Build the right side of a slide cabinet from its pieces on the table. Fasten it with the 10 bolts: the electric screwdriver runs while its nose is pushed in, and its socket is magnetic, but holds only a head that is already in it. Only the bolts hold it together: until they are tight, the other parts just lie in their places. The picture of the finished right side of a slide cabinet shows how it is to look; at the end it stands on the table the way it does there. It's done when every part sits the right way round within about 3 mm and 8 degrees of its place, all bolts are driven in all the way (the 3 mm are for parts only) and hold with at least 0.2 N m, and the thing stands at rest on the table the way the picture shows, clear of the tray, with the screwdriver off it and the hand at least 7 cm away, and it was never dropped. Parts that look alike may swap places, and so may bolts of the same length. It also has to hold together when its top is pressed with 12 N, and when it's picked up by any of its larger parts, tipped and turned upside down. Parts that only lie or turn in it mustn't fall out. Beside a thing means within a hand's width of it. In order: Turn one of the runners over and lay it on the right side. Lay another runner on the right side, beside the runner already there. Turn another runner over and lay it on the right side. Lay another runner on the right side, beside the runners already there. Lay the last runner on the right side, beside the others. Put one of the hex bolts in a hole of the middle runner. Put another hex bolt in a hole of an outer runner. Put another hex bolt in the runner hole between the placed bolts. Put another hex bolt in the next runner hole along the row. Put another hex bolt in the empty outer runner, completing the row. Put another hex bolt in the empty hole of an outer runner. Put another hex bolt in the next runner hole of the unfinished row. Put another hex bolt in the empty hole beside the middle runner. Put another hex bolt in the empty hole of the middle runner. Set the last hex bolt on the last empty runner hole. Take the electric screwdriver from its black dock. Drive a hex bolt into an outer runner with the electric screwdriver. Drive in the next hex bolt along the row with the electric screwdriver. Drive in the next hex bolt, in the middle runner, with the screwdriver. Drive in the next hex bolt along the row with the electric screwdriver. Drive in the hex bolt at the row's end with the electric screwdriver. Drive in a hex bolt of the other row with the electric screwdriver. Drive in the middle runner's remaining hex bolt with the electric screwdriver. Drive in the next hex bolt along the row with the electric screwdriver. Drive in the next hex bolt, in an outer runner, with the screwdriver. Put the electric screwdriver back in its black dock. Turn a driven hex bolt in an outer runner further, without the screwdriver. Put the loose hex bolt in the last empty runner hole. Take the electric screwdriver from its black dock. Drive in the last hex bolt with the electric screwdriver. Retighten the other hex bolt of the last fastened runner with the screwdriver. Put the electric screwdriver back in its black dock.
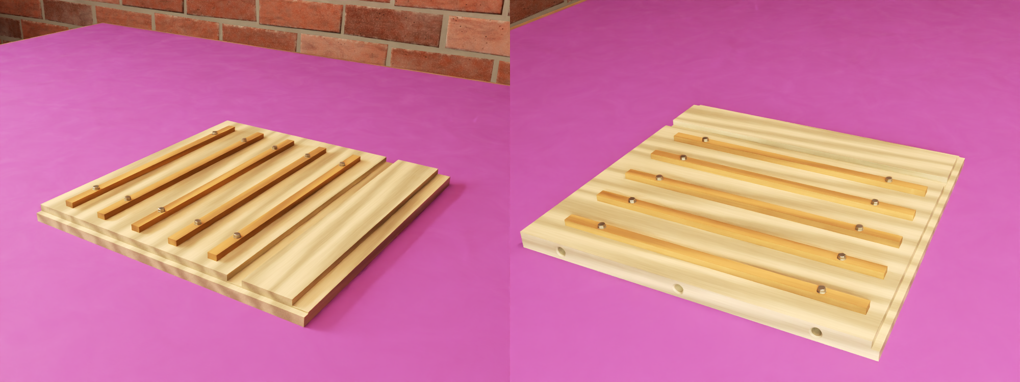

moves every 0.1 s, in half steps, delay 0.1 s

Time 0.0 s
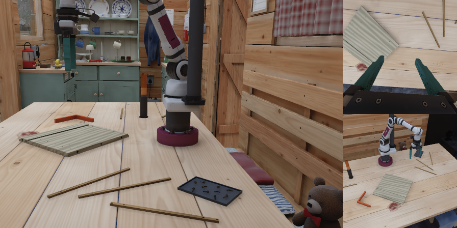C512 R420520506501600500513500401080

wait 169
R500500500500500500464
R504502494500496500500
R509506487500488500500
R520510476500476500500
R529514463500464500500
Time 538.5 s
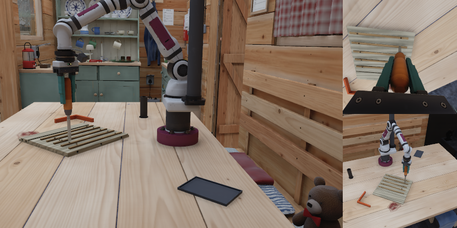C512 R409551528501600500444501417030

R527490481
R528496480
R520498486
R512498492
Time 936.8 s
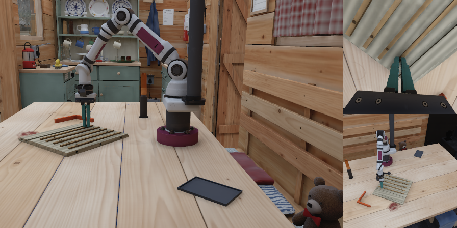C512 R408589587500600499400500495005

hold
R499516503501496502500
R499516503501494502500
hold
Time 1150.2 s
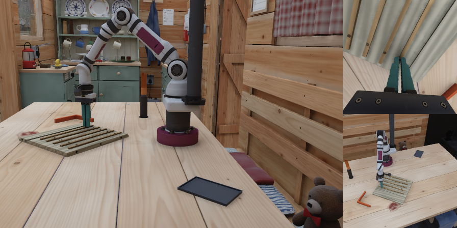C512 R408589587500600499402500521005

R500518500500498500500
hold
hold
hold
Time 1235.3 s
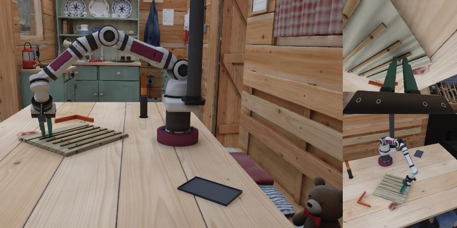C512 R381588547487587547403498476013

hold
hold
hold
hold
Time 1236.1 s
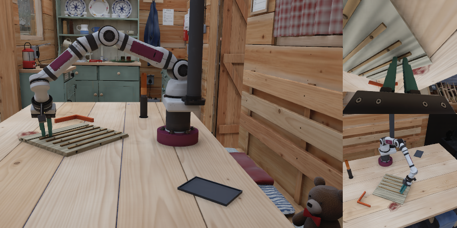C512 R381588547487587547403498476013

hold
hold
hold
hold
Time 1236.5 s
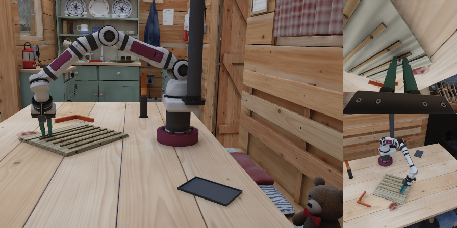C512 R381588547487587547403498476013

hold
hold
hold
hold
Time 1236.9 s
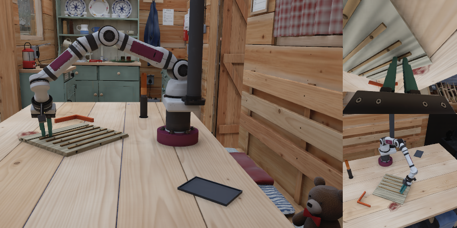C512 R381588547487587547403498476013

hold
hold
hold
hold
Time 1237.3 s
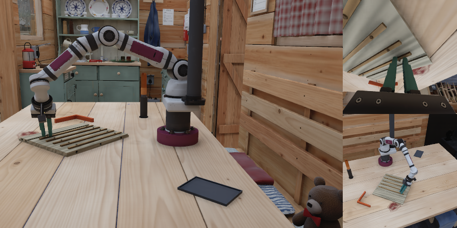C512 R381588547487587547403498476013

hold
hold
hold
hold
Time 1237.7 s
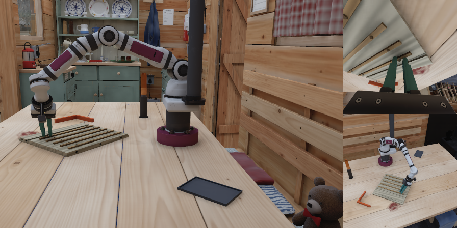C512 R381588547487587547403498476013

hold
hold
hold
hold
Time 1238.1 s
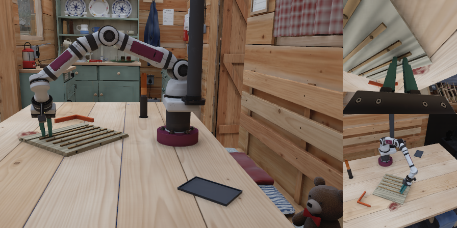C512 R381588547487587547403498476013

hold
hold
hold
hold
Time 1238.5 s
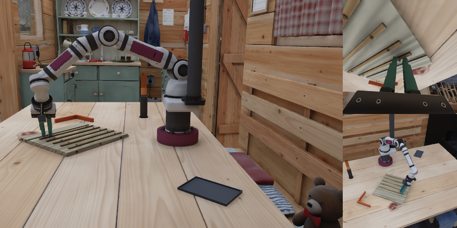C512 R381588547487587547403498476013

hold
hold
hold
hold
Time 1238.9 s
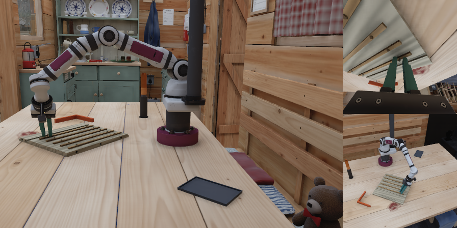C512 R381588547487587547403498476013

hold
hold
hold
hold
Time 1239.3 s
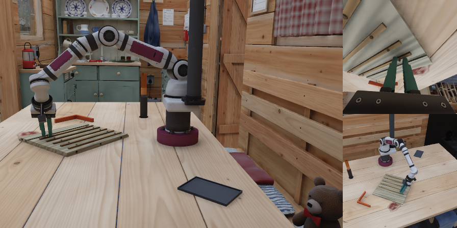C512 R381588547487587547403498476013

hold
hold
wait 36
R501498502
R501492502
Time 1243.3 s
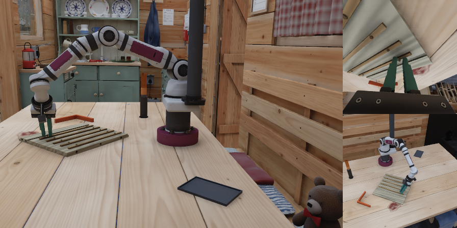C512 R381588547487587547403498476013

R501486502
R502482505499500498540
R512476517498498496540
R523468531498496495540
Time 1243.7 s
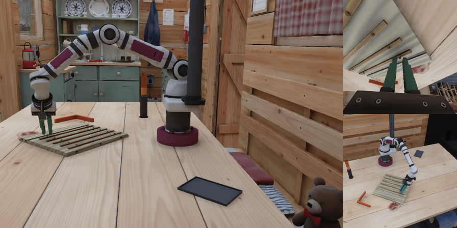C512 R381585547487587547403498476013

R535464548496494491539
R543462562496492486500
R549460574495490485500
R554460579495490485500
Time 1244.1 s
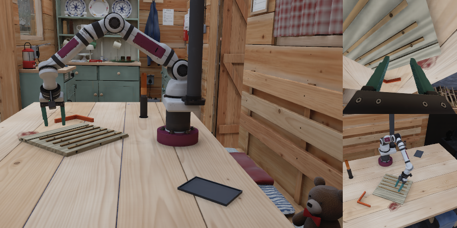C512 R387578556490589544404503472056

R557458577495490485500
R559456576495490485500
R560452574493490485500
R560450574493490485500
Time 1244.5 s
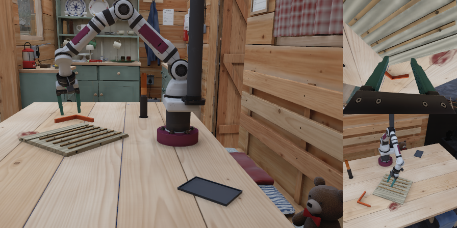C512 R399569572495592539407510464056

R560450574493490485500
R558452575493490485500
R556452574493490485500
R555452572493490485500
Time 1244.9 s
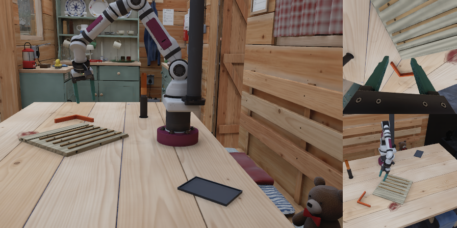C512 R411559587500594533412516456056

R557452573494490487500
R558452575492488488500
R556454575492488488500
R557456577491488489500
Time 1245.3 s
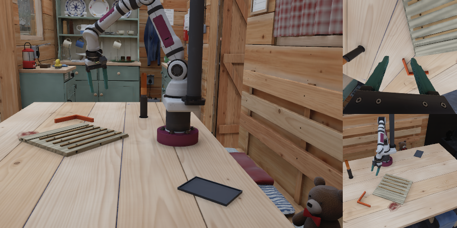C512 R422549602505596527417519447056

R560458578491488489500
R562458577490488492500
R560460578490488493500
R558464579490486493500
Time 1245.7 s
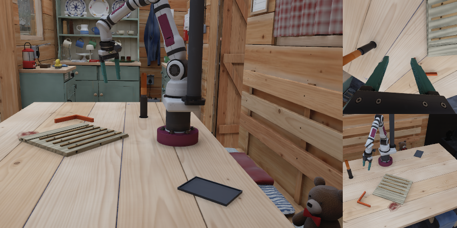C512 R434540618508598520424519438056

R559466581489486494500
R560468583488486497500
R562472584489486501500
R564478583490484502500
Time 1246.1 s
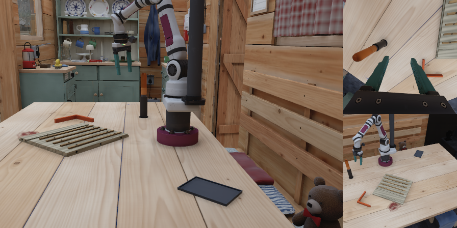C512 R446533635509599511431514429056

R564484583490484502500
R561486582491484504500
R553490577492486506500
R542494562494490505500
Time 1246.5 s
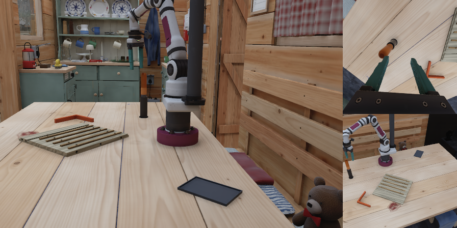C512 R459529651504600503439505421056

R529498544497492503500
R518500529
R508502514500498500500
hold
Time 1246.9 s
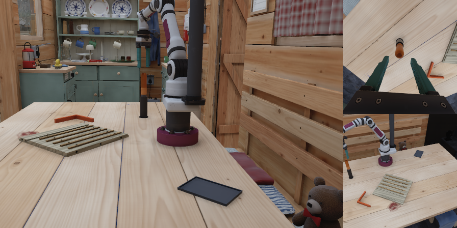C512 R466528662501600500444500417056

R500500500
hold
hold
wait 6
R500506500
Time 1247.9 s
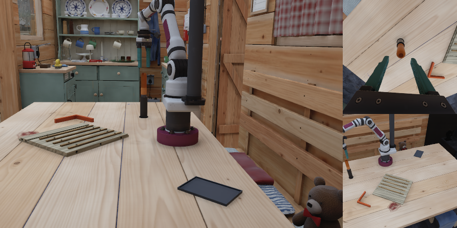C512 R466528662501600500444500417056

R499514498
R498526496
R498536496
R498550496
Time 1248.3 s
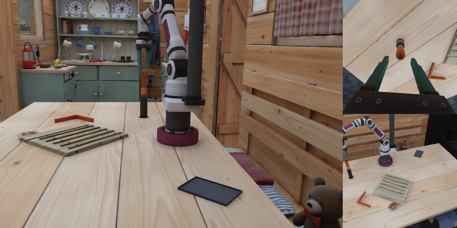C512 R465532661501600500444500417056

R498560496
R499564498
R502564499
R502560499
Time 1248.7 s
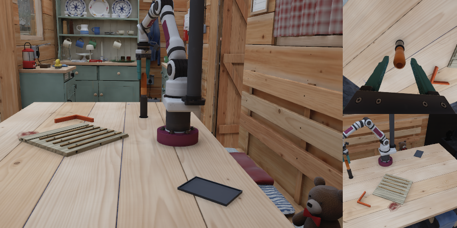C512 R465545661501600499444500417056

R500554500
R500544500
R500534500
R500522500
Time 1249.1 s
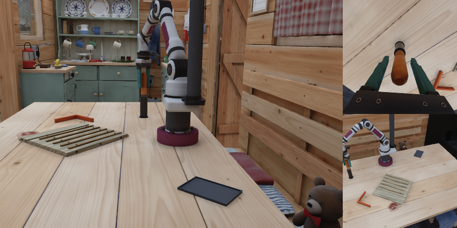C512 R465556661501600499444500417056

R500512500
R500504500
hold
R500500500
R500500500500500500460
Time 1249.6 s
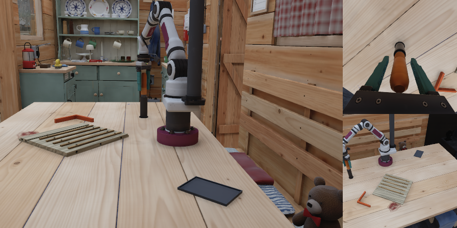C512 R465558661501600500444500417056

R500500500500500500460
R500500500500500500460
R500500500500500500460
hold
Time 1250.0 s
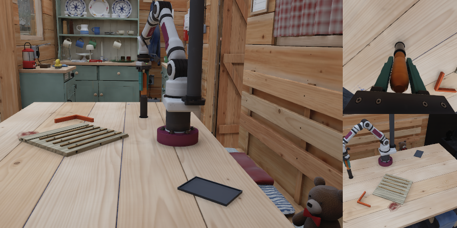C512 R465558661501600500444500417030

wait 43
R500498500
R500494500
R499484498
R498470501
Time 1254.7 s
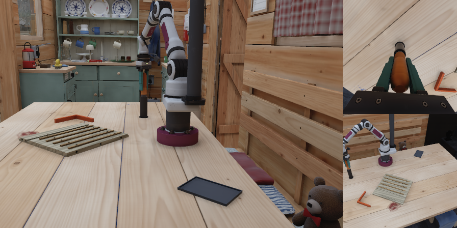C512 R465557660501600500444500417030

R498454501
R498440501
R500428500
R500420500
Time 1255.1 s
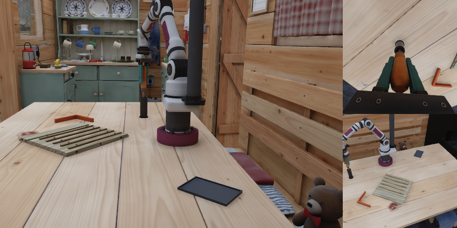C512 R465547660501600500444500417030

R500418500
R496422495
R490432487
R477448473
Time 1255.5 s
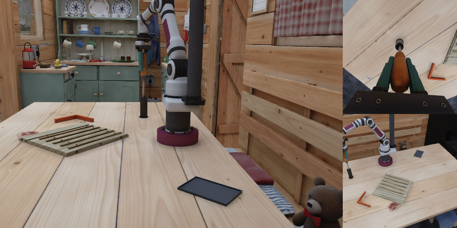C512 R465531660501600500444501417029

R464466455
R451482436
R444492426
R439498420
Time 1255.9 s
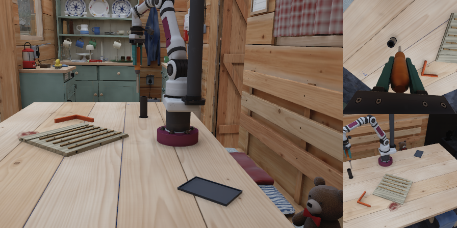C512 R455525647502600500444501417030

R439500418
R439502418
R437504419
R435506420
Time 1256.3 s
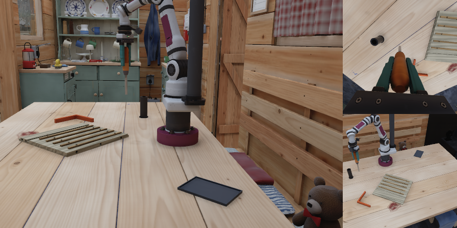C512 R444525633502600501444502417030

R432506419
R434508418
R438508421499500503500
R438510421
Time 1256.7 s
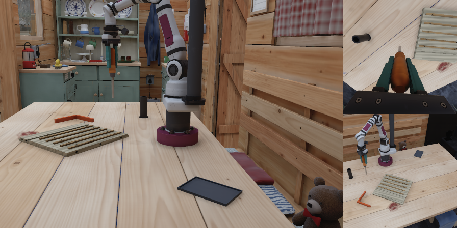C512 R431527616502600501444502417030

R438512421
R438516421
R438518421
R437518419
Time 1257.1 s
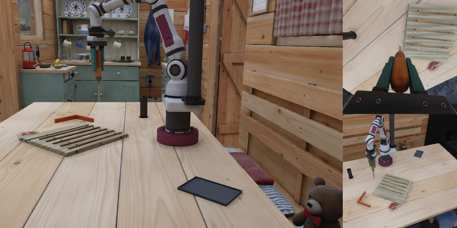C512 R417530598502600501444502417030

R437518419
R438520421
R438522421
R438524421
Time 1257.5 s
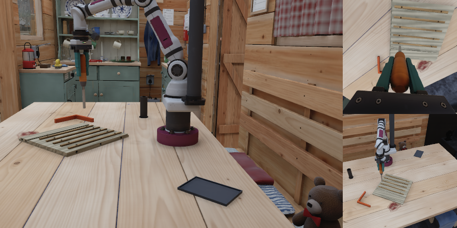C512 R405534583502600501444502417030

R438524421
R438524423
R439526424
R439528424
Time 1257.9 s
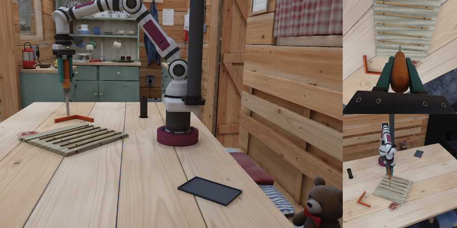C512 R393539567502600501444502417029

R440528426
R446528435
R456528447
R470528463
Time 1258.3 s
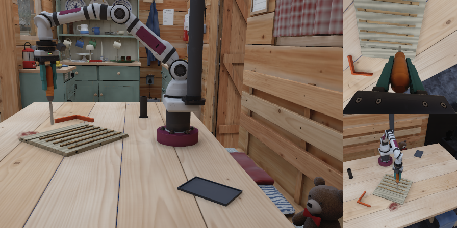C512 R381545552502600501444501417030

R482524480
R491518491
R496510495498500501500
R499504498
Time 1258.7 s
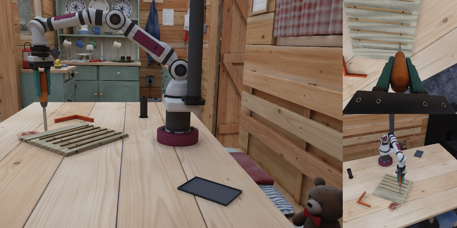C512 R378549549501600500444501417030

hold
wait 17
R502500499
R505504498
R509506496
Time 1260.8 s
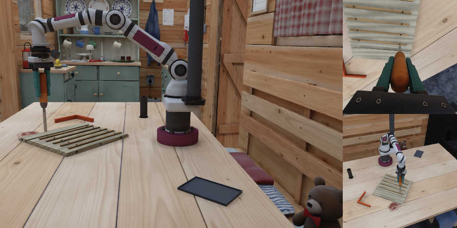C512 R379550549501600500444500417030

R512506497
R510504498
R504504498
R501504497
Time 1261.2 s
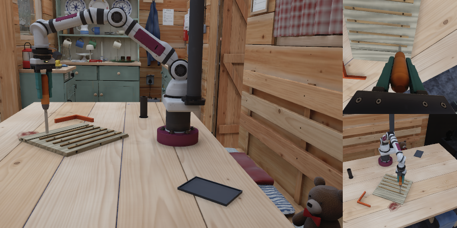C512 R381551548501600500444500417030

R500504500
R500504500
hold
R500504500
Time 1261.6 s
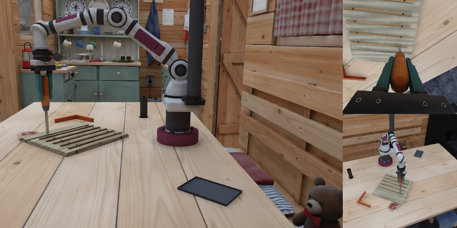C512 R381552548501600500444500417030

hold
R500506500
R499508498
R500508500
R500508500
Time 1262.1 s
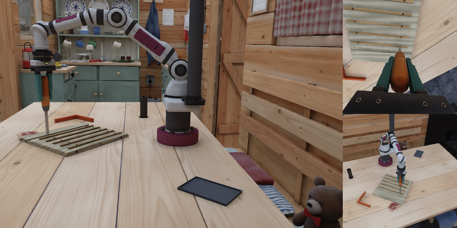C512 R381553548501600500444501417030

hold
R500506500
R500504500
R500502500
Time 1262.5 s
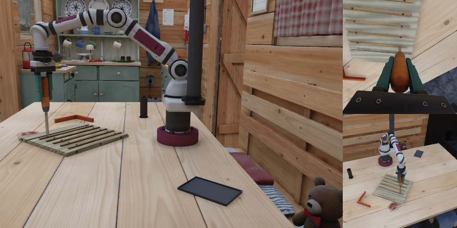C512 R381553548501600500444500417030

R500500500
R500498500
hold
hold
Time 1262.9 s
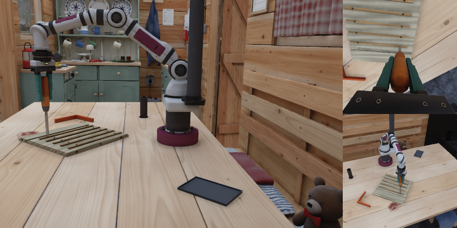C512 R381553548501600500444500417030

R500498500
hold
hold
hold
hold
